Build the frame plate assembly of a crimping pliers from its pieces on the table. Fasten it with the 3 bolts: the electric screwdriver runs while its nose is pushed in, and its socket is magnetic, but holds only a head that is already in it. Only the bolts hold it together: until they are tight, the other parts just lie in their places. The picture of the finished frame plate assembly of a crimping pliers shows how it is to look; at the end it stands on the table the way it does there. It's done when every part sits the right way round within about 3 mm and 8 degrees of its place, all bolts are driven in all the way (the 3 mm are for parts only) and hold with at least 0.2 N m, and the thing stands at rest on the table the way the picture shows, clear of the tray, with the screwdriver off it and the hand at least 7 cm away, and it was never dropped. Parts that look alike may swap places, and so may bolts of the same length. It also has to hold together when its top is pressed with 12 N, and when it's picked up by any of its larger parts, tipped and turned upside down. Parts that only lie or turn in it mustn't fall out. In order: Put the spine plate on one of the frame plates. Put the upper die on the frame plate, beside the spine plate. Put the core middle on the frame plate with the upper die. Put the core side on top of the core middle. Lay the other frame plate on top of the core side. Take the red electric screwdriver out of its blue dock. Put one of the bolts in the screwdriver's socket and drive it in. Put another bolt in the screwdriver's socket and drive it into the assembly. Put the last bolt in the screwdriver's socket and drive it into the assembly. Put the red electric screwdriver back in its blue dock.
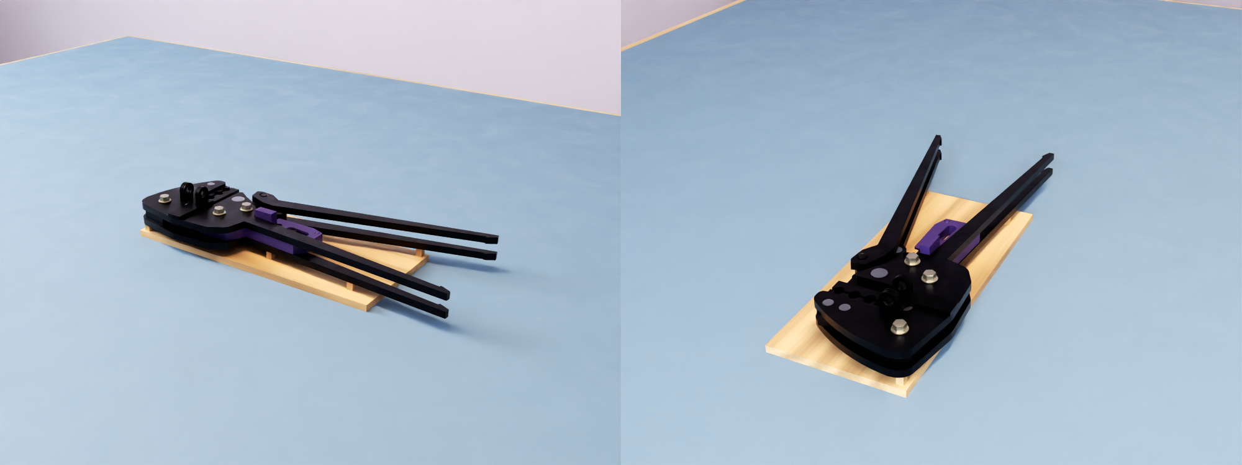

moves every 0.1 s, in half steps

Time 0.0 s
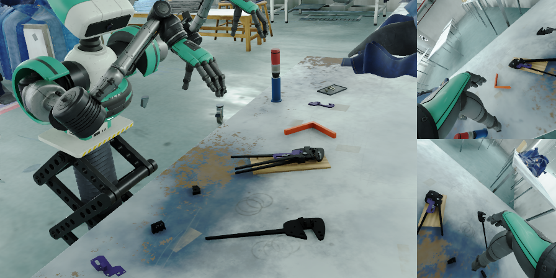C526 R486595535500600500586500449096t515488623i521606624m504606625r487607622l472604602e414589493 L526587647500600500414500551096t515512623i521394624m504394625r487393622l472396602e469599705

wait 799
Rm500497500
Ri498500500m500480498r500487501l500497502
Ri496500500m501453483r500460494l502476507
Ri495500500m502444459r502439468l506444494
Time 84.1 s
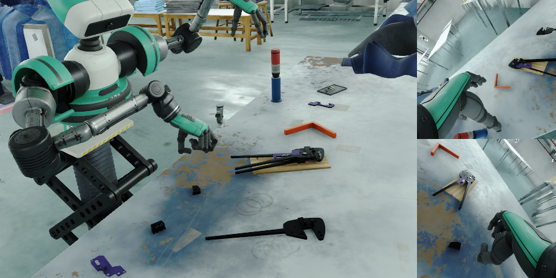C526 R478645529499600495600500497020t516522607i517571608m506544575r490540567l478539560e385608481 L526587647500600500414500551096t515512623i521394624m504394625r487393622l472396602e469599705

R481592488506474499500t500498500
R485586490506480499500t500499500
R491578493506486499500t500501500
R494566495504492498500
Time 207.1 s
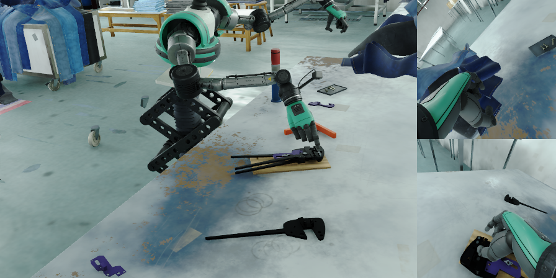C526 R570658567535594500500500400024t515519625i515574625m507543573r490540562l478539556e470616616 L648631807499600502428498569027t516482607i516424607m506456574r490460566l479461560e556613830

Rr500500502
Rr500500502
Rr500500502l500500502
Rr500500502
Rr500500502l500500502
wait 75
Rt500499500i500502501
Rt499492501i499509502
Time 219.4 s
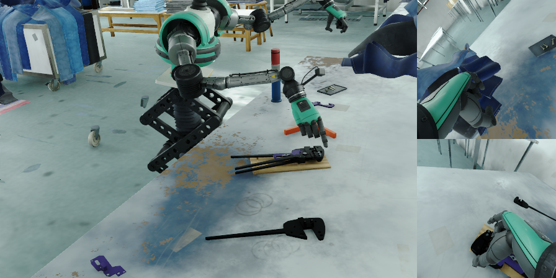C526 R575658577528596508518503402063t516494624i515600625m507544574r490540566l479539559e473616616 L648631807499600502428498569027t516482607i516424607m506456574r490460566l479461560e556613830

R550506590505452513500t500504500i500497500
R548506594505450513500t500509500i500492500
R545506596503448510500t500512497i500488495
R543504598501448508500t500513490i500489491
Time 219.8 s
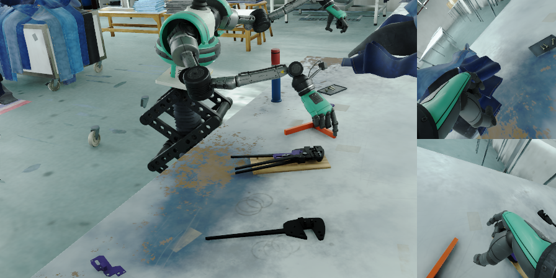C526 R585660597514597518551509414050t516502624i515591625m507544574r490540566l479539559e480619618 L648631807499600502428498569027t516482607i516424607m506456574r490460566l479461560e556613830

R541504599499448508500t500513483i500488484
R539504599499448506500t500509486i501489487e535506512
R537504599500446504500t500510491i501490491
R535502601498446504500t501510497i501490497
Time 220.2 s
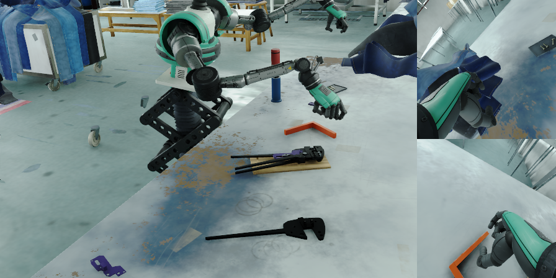C526 R593661619501598520579511440028t516517607i516575608m507544574r490540566l479539559e488621621 L648631807499600502428498569027t516482607i516424607m506456574r490460566l479461560e556613830

R535500603496446502500t501511499i501490499
R532502604496444500500t501509500i501490500
R528502606494444497500t501506500i501495500
R524504607494444495500t501504500i501497500
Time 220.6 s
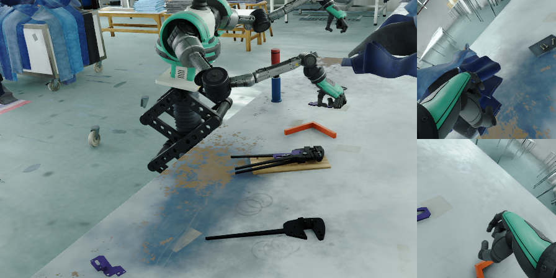C526 R600661641493599515597510477010t517529607i518564608m507544574r490540566l479539559e496624626 L648631807499600502428498569027t516482607i516424607m506456574r490460566l479461560e556613830

R522500607494444495500t500498500
R518500607493442493500t500502498i501491497m500500498r500500498l500500499e536502522
R516500605491442491500t501511494i503485492m500500497r500500497l500500497
R513504600491444489500t502516492i503484491m500500497r500500497l501500497
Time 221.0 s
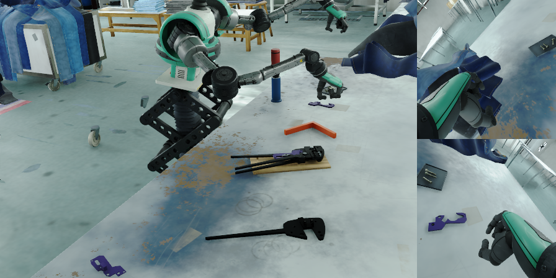C526 R604662663493600506598506519002t518533605i520556604m507544572r490540564l479539558e503625631 L648631807499600502428498569027t516482607i516424607m506456574r490460566l479461560e556613830

R509508594493448489500t500499502i498507503m500500502r500500502l500500501
R507522575495458491500t499493504i498512507r500500502l500500502
R504538553497470494500i498511506r500500502
R503544527498484496500r500500501l500500501
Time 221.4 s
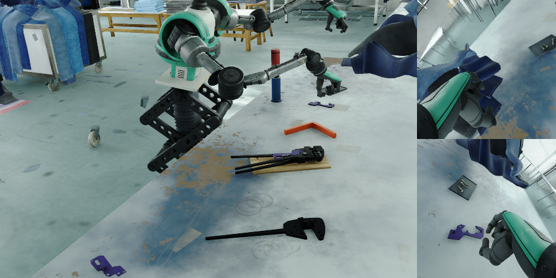C526 R606666679499600500587501548005t518532606i518562608m507544574r490540565l479539559e508628637 L648631807499600502428498569027t516482607i516424607m506456574r490460566l479461560e556613830

R503540508t500499501
R502524500
hold
hold
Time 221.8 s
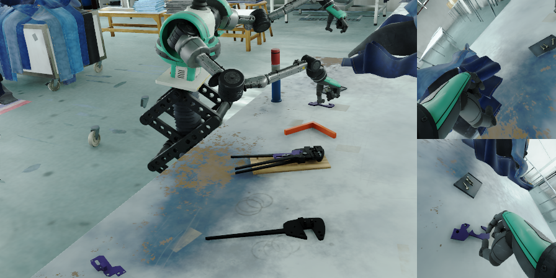C526 R606672680499600500586501550007t518531607i518563608m507544574r490540566l479539560e508630638 L648631807499600502428498569027t516482607i516424607m506456574r490460566l479461560e556613830

hold
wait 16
R498502504
R489512511
R482520516
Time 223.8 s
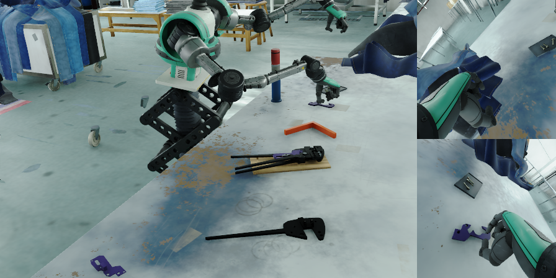C526 R605673681499600500586501550007t518531607i518563608m507544574r490540566l479539560e507631638 L648631807499600502428498569027t516482607i516424607m506456574r490460566l479461560e556613830

R484522514
R488520513
R493516507
R496512504
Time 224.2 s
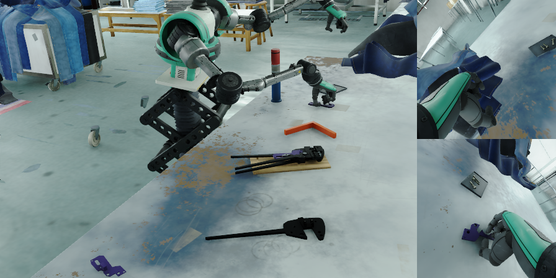C526 R603677684499600500586501550007t518531607i518563608m507544574r490540566l479539560e506633638 L648631807499600502428498569027t516482607i516424607m506456574r490460566l479461560e556613830

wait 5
Ri499500500
R500502500
R500504500
hold
R498506500
hold
R500504500t500503500i500499500
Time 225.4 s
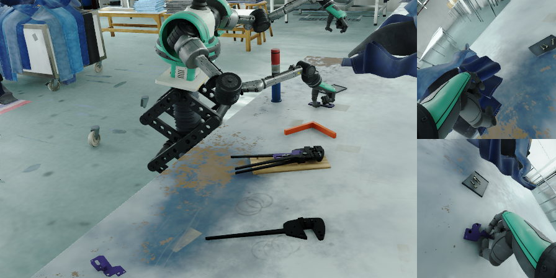C526 R603678684500600500586500550007t517531606i518562607m507544574r490540566l479539560e505633638 L648631807499600502428498569027t516482607i516424607m506456574r490460566l479461560e556613830

Rt501506497i501495498m500500499r500500499l500500499
Rt501512494i502489495m500500497r500500497l501500497
Rt502516491i503485492
R498502500t501512494m500500497r500500497l501501497
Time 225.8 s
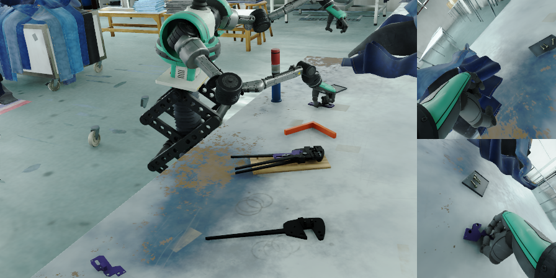C526 R603679684500600500586500550000t518538604i519557605m507544571r490540564l479539557e505633638 L648632807499600502428498569027t516482607i516424607m506456574r490460566l479461560e556613830

Rt501510496i502490496m500500497r500500497l501500497
Rt501509496i502491496m500500497
R500504500t500506496i501492496m500500497r500500497l500500498
Rt500504498i500494497m500500497r500501497l500500498
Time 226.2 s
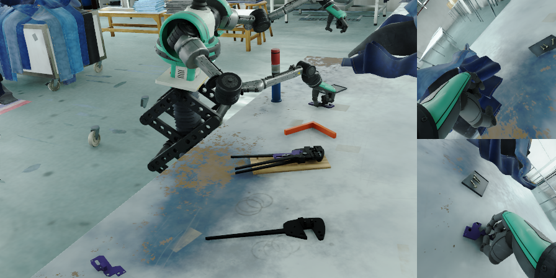C526 R603678684500600500587500550000t519539604i520557606m507544568r490540560l480539554e505633638 L648631807499600502428498569027t516482607i516424607m506456574r490460566l479461560e556613830

Rt499501499i499497498m500500497l500500498
Rt500505498i501494497m500500497r500501498l500501499
Rt501511494i502489493m500501498l500501499
R498504500m500501498r500501498
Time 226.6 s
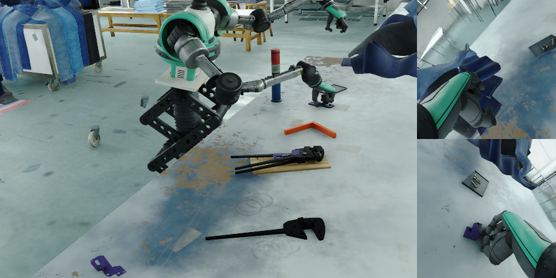C526 R603679684500600500586500550000t518539604i520557606m507544564r490541558l479540552e505633638 L648631807499600502428498569027t516482607i516424607m506456574r490460566l479461560e556613830

Rt501513493i502486492l500501499
Rr499501499
Rr499501499
R500506498l500501499
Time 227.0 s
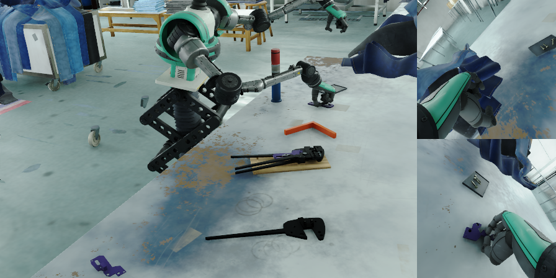C526 R602678684500600500586500550000t516539604i519556606m507545563r490542556l479541551e505634638 L648631807499600502428498569027t516482607i516424607m506456574r490460566l479461560e556613830

Rt504514493r500501499
hold
hold
hold
hold
hold
hold
hold
hold
hold
hold
hold
hold
hold
hold
hold
Rt505514493
hold
hold
Ri503487492
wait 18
Rt506514493
hold
hold
hold
hold
hold
R500494498
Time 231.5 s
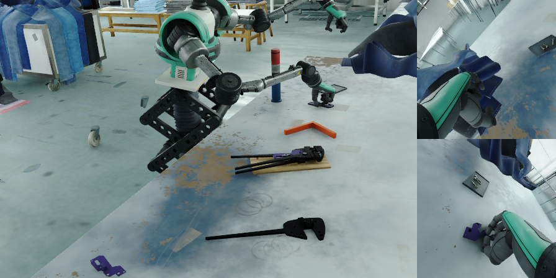C526 R602678684500600500586500551000t517539605i519556606m507545563r490543556l478542550e505633638 L648631807499600502428498569027t516482607i516424607m506456574r490460566l479461560e556613830

R500476498
R495450491500506500500
R486430480500512498500t503515491i503485491
R477432457500520500500
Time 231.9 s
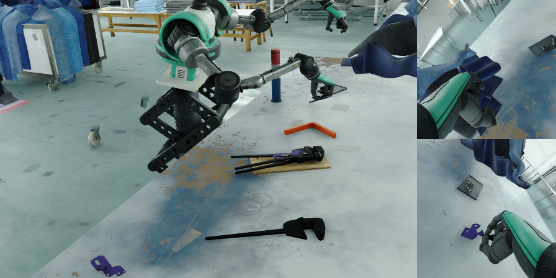C526 R601668681500600500589500545000t521539606i519556607m507545563r490543556l478542550e504631635 L648631807499600502428498569027t516482607i516424607m506456574r490460566l479461560e556613830

R467448436500530500500t501516490
R463464423500536500500
R459474421500538502500
R457478421500538502500
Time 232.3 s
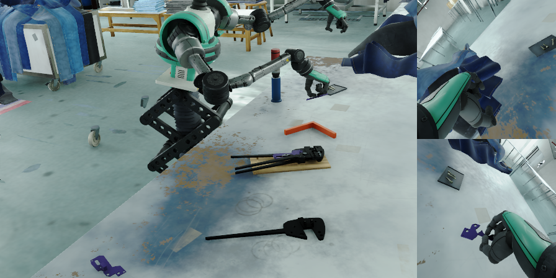C526 R592660665500600500598500520000t521539607i519555607m507545563r490543556l478542550e494627627 L648631807499600502428498569027t516482607i516424607m506456574r490460566l479461560e556613830

R459480423500536500500
R459482423500536500500
R457486423500538502500e447470470
R457486423502538502500
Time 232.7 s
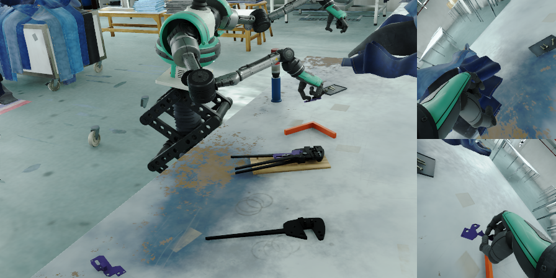C526 R583657648500600500600500492000t521539607i519555607m507545563r490543556l478542550e482623620 L648632807499600502428498569027t516482607i516424607m506456574r490460566l479461560e556613830

R459486423502538502500
R458486425500536502500
R456488427500536502500
R456492425500538500500
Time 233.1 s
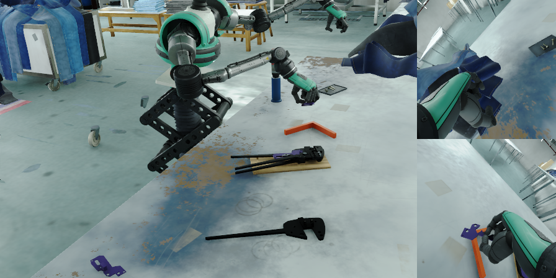C526 R574654632500600501594501466000t521539607i519555607m507545563r490543556l478542550e471616616 L648631807499600502428498569027t516482607i516424607m506456574r490460566l479461560e556613830

R457494421500538500500
R457492421500538502500
R459490423500538502500
R460492425498536502500
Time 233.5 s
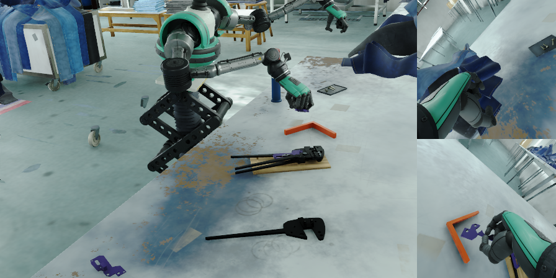C526 R566653615500600501581501441000t521539607i519555607m507545563r490543556l478542550e462608614 L648631807499600502428498569027t516482607i516424607m506456574r490460566l479461560e556613830

R460494425500536502500
R459494423500538500500
R457494423500538500500t500516488
R457494423500538500500
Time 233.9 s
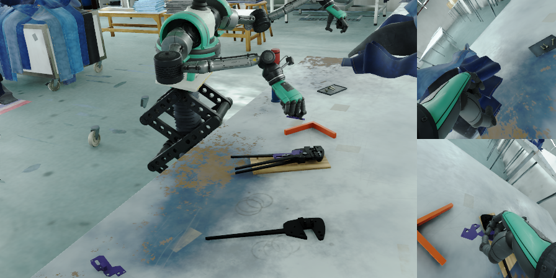C526 R557652599500600501561501421000t521539607i519555607m507545563r490543556l478542550e456601613 L648631807499600502428498569027t516482607i516424607m506456574r490460566l479461560e556613830

R456496425500538502500
R458498425500536502500
R459500423500536500500
R459502423498538500500
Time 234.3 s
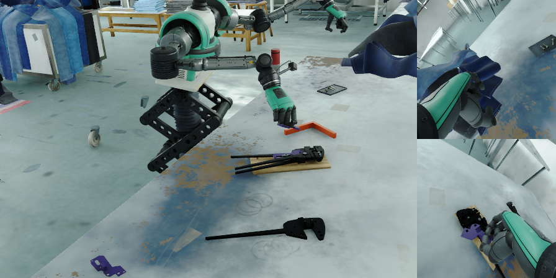C526 R548652582500600502538502407000t521539607i519555607m507545563r490543556l478542550e453597613 L648631807499600502428498569027t516482607i516424607m506456574r490460566l479461560e556613830

R457506423498538502500
R458510425500536502500
R460512429500534500500
R467520440500530500500
